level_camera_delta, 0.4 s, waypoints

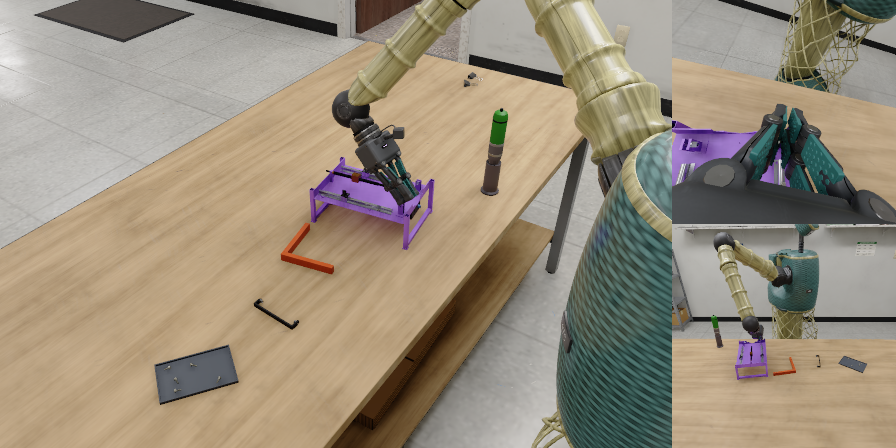R 135 810 1166, 52 71 -47, -67 0 -74, 6. Base. Camera 946, -2 61 79, 100 3 0

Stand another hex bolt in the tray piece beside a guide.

R500500500500500500514 B500500500
